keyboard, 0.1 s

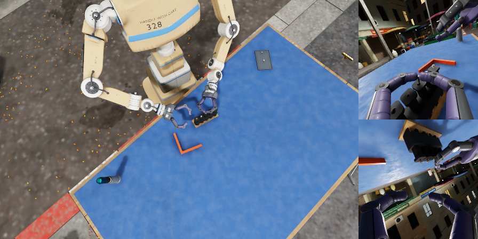R 6 976 282, 92 31 -25, 37 -42 83, 40, tips 0 -29 130, 0 28 131. L 96 1030 330, -27 6 -96, -91 30 27, 1, tips 0 9 130, 0 -8 131. Base. Camera 1136, -5 96 28, 100 5 0

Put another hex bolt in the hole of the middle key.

R> x1 L> d1 f1 x1
